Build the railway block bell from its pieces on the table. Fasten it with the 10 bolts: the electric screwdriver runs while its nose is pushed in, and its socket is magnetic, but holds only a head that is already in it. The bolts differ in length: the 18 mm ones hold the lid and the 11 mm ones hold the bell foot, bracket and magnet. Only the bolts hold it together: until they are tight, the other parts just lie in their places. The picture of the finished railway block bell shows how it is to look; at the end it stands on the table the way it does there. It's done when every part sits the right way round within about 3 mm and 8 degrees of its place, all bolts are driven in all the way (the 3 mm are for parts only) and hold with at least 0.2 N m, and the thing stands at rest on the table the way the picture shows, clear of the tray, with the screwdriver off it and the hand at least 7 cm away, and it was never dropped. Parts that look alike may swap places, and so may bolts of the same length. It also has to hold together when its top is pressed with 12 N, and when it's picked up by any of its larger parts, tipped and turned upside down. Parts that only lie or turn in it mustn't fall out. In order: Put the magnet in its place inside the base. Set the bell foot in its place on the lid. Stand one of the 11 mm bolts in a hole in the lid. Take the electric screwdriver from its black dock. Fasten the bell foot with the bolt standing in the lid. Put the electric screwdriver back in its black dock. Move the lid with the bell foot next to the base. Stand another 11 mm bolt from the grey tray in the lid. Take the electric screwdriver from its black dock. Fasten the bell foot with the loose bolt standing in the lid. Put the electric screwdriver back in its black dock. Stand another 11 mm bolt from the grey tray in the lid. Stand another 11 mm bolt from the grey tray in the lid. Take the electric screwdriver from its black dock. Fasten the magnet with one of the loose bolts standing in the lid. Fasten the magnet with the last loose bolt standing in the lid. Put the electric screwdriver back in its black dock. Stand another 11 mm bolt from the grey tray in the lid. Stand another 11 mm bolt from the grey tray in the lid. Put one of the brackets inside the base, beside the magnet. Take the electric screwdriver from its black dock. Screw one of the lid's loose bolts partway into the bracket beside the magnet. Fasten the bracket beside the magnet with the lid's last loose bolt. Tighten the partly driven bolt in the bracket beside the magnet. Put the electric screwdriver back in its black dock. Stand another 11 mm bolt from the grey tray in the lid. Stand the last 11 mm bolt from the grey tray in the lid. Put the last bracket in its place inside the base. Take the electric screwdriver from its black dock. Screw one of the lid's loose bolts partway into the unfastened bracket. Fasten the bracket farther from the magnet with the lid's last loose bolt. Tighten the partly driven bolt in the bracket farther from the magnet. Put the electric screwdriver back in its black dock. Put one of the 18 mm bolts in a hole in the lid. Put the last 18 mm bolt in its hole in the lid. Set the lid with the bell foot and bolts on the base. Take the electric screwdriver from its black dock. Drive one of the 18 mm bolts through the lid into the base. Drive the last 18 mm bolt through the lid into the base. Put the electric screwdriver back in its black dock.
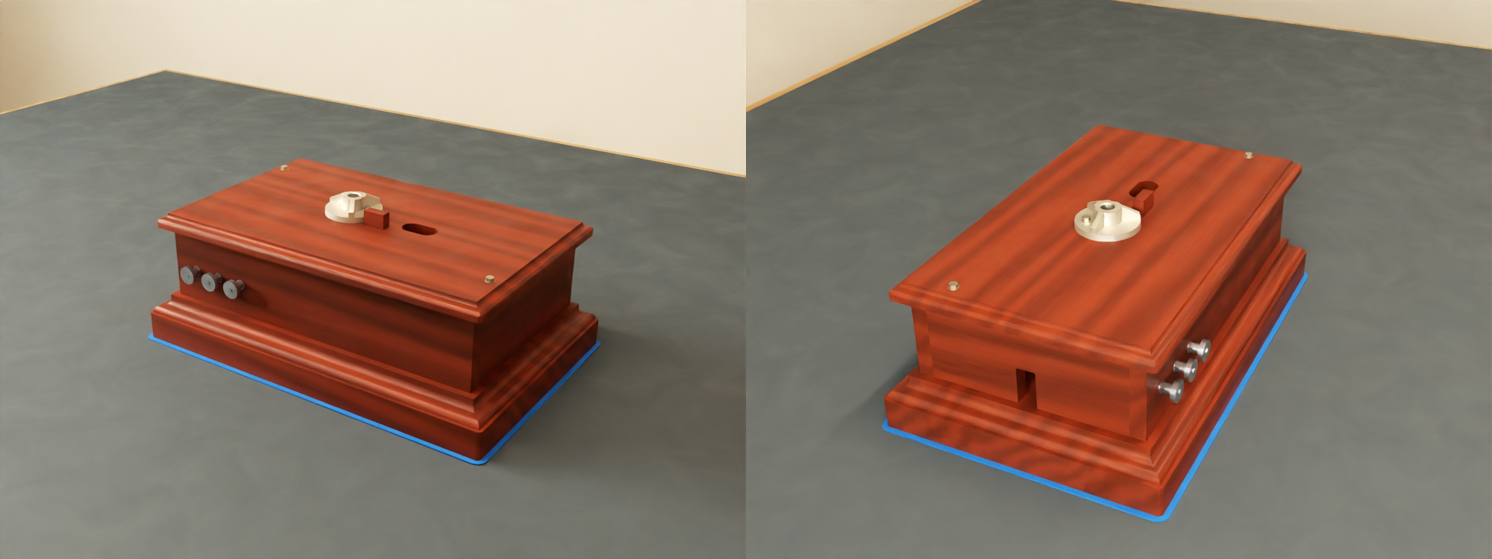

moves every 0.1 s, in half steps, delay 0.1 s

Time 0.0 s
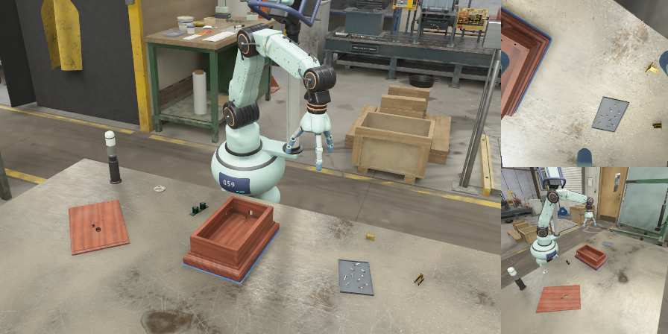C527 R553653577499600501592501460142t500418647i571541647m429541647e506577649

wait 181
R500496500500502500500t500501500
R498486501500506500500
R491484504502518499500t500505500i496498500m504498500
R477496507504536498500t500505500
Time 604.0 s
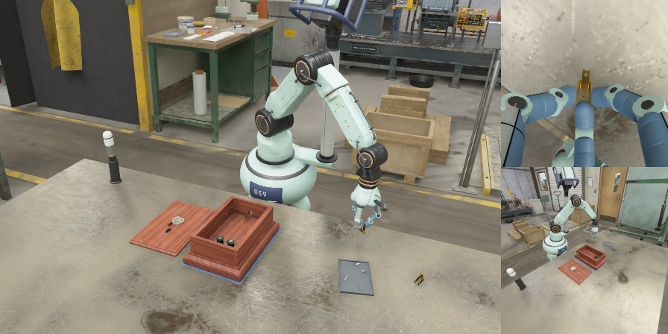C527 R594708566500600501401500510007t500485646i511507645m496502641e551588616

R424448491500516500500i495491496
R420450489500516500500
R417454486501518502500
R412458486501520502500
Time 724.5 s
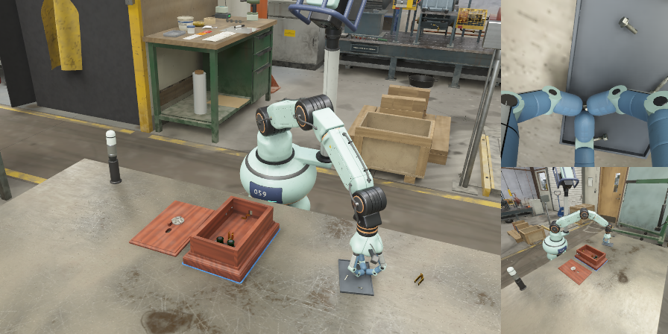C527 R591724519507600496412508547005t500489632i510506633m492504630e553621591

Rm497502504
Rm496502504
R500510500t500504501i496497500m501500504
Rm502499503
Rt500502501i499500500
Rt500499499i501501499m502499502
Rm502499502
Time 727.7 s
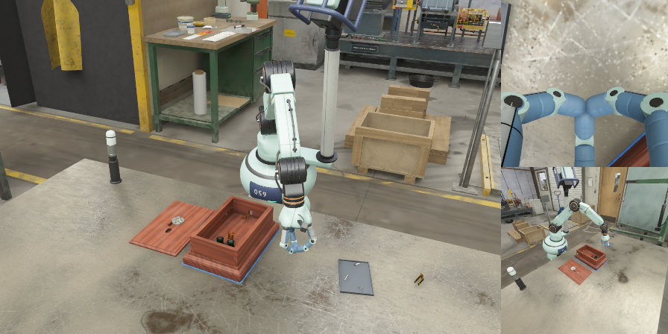C527 R530702519510597480405516528000t500492633i508505633m495503630e522595605

R403474499492492502500
R402474500492492502500t500512490
R402476500492492502500
R411478500492492502500
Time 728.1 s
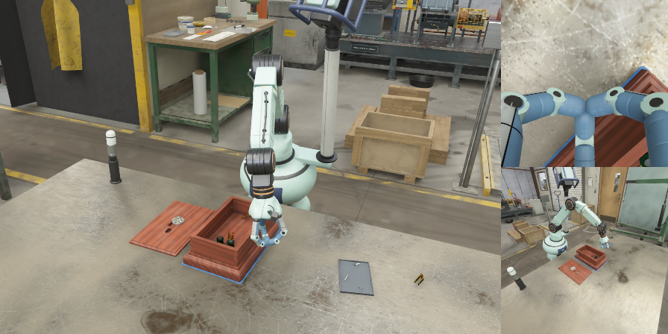C527 R511697519511596475404517521000t500492633i508505633m495503630e514592609

R420482500494494501500
R428488500495496503500
R442494500496496502500
R457500499496496502500
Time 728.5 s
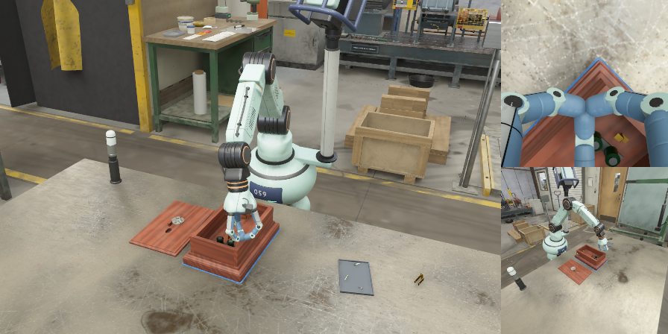C527 R496694519511595471403517517000t500492633i508505633m495503630e508592610

R473506500
R488508499498498501500m512494491
hold
R500500500
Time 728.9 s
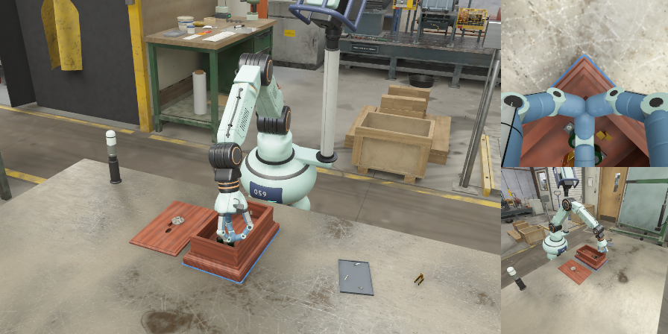C527 R492695519511595470402516515000t500492633i508505633m495503630e506592610

Ri484490485
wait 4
R499504498t500510492i486491488m510494492
R499514494499502498500t500509493i488492489m509495493
R502522490t500508494i490493491m507496495
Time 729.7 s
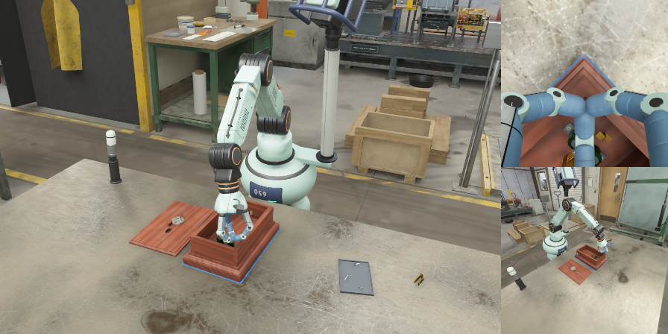C527 R492696518512595470403517515000t500492633i508505633m495503630e506593609

R501522493t500507495i491494492
R500518496m506497496
Rt500506495i492494493m505497496
R500502500t500504497i494496496m504498498
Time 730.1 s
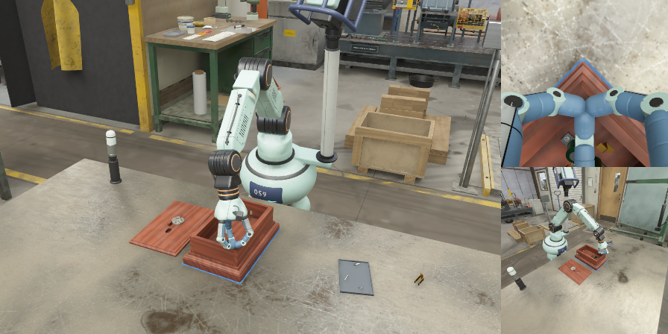C527 R492700517512594469403517516000t500492633i508505633m495503630e505595608

Rt500501499i499499499m501499499
Rt500498500i501501500m499501500
Rt500497500i503502500m497502500
Rt500497500
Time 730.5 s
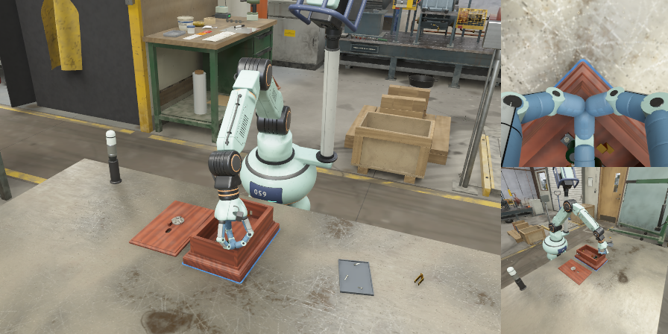C527 R492700517512594469403517516003t500490633i509506633m494504630e505595608

Ri502501500
Rm498501502
R500502500i500499500
R501502502m498501502
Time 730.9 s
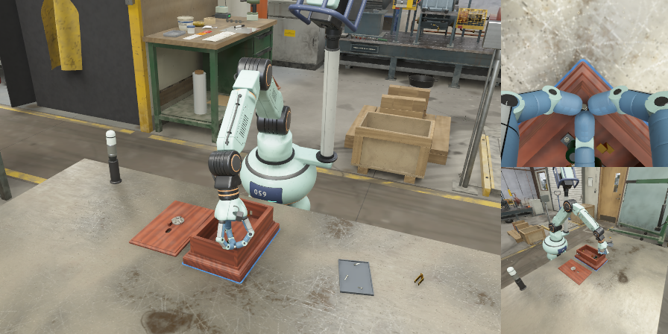C527 R492700517512594469403517515006t500489633i510507633m492505631e505595608

R499500503
R499500503
R499500503
Ri500500499
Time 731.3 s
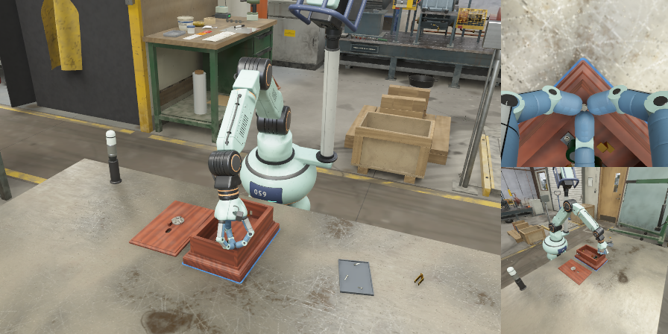C527 R492700517512594469403517516007t500489633i510506633m490506633e505595608

hold
R498500501
R499500503
hold
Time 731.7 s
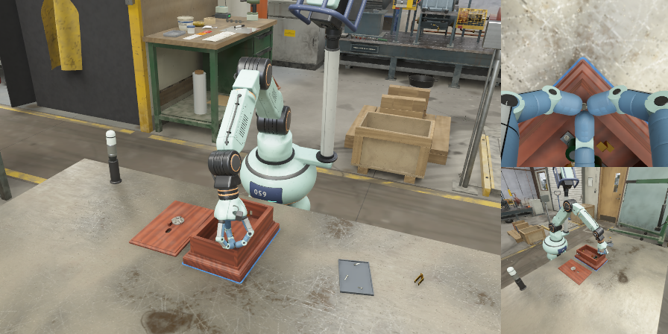C527 R492700518512594469403517516007t500489633i510506632m490506633e505595608

hold
R500502500
hold
hold
hold
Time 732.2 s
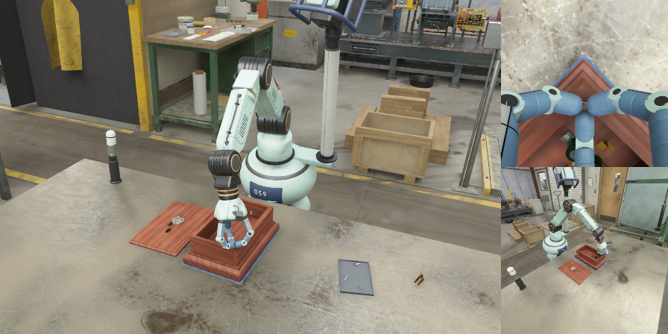C527 R492700518512594469403517515007t500489633i510506632m490506633e505595608

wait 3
R500502500
hold
R498502501
hold
hold
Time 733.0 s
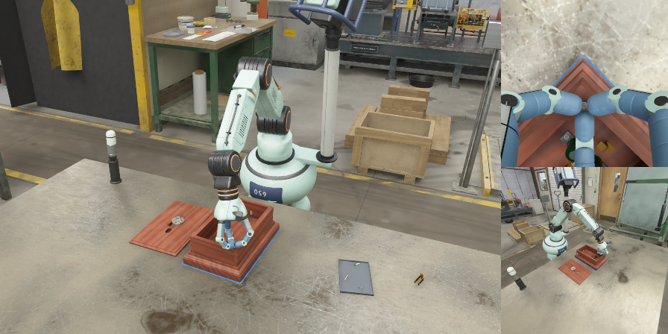C527 R492701518512594469403517516007t500489633i510506632m490506633e505595608

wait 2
Rt500505500i496498500m504497500
hold
Rt500505500i496498500m504497500
Rt500499500i496498500m501500500
Rt500501499i498499499m503499498
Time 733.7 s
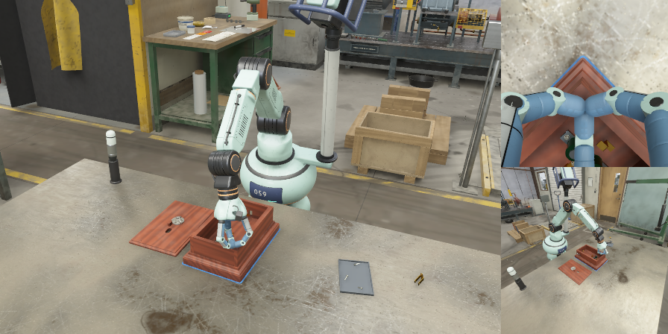C527 R492700518512594469403517515001t500492633i507504633m493504634e505595608

Rt500504497i496497496m505497495
Ri496498496m506497495
Rt500505497i495497496
Rt500505497i494497495m507496495
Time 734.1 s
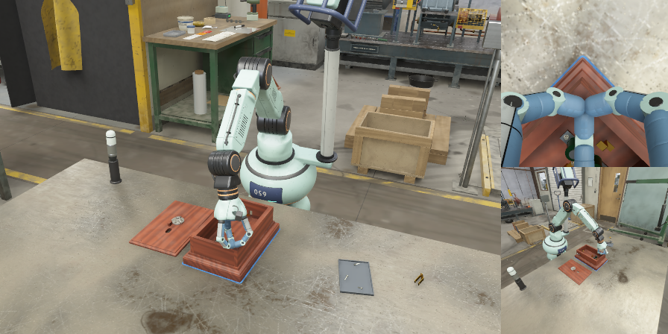C527 R492701518512594469403517516000t500492632i507504633m493504633e505595608

Rt500506497i493496495
Rt500506496m508496494
hold
Rm508495494
hold
R501494497
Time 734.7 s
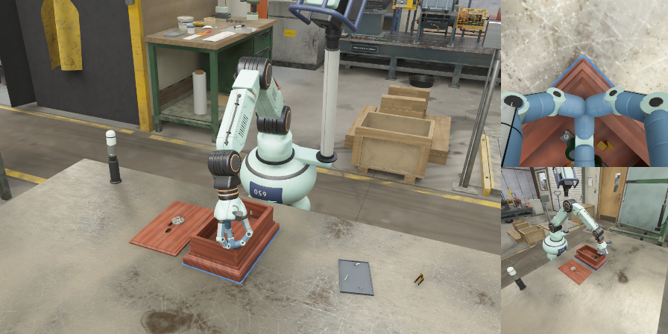C527 R492701518512594469403517516000t500492632i507504633m493504633e505595608

R501486497
R500474500
R493464504
R467462514
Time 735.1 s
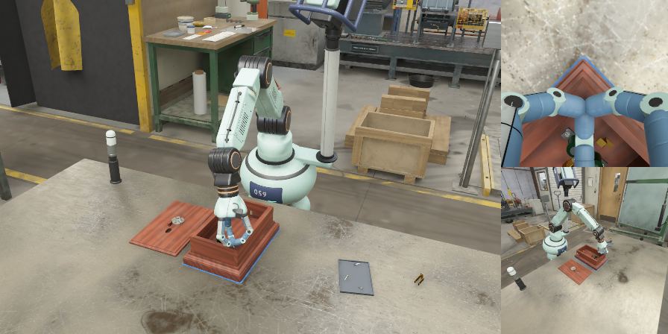C527 R492696518512594469403517515000t500493632i507504633m493504633e506593610

R437464527
R418472537500502500500
R412480542t500505497
R407488547500502500500
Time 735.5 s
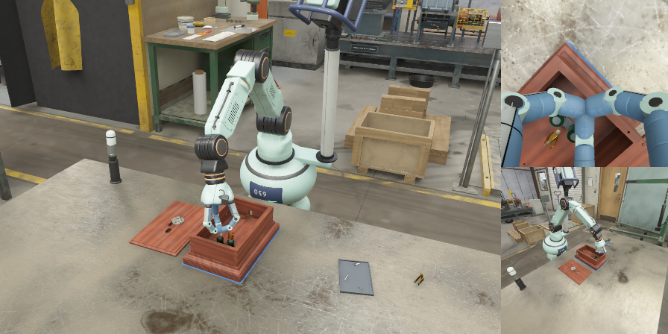C527 R477689524512594469403517516000t500493632i507504633m493504633e500590616

R405494548500502500500
R403498547500504500500
R402504545
R405514543501502502500
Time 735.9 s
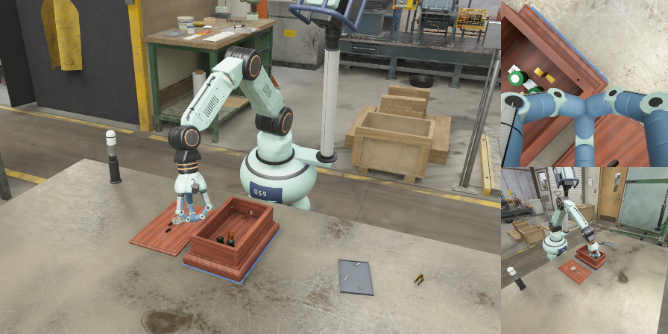C527 R453688536511594468403518518000t500493632i507504633m493504633e492590619

R410522543501502502500
R412532544
R416542542500502500500
R419552539500504500500
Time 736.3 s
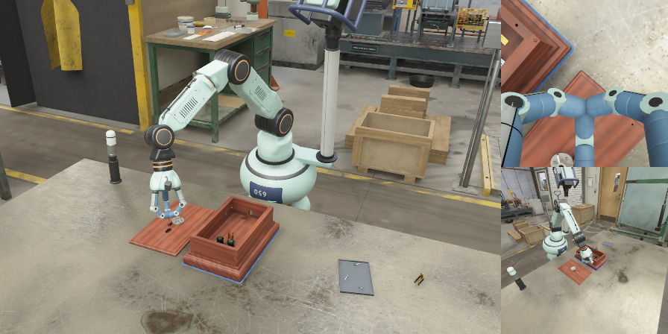C527 R436694545511594468403518519000t500493632i507504633m493504633e482596620

R420558536
R429558532499502503500
R439558531
R452552524501502502500
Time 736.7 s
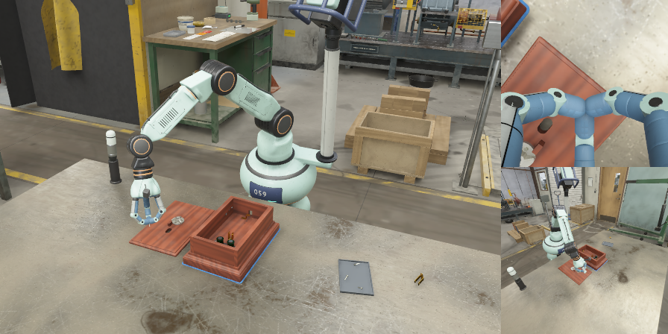C527 R419706552510594468404518521000t500493632i507504633m493504633e471605620

R463544516
R479536511
R489526505498502501500
R496512502i493496495
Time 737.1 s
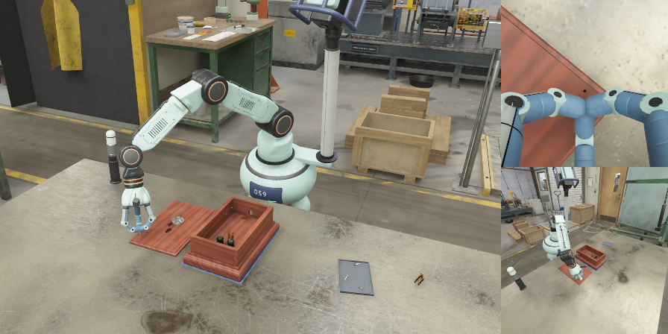C527 R412715556510594468404517521000t500493632i507504633m493504633e466611620

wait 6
Rm508494493
hold
hold
R502502499m508496494
